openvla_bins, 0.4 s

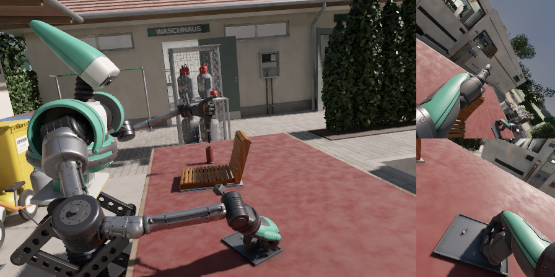R 136 303 791, -5 87 49, 89 -19 42, 0, tips 18 40 104, 19 53 106, 7 43 69, -10 40 61, -21 40 55. L -2 -140 1335, 14 20 -97, -99 12 -12, 0, tips 67 -95 79, 22 -49 81, 5 -46 80, -12 -43 79, -29 -51 80. Base. Camera 481, -9 -97 -22

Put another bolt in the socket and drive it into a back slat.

128 124 127 128 128 128 1 128 129 128 129 127 128 128 128 124 128 129 125 128 129 126 128 128 128 128 128 128 0 128 128 128 128 128 128 128 128 128 128 128 128 128 128 128 128 128 128
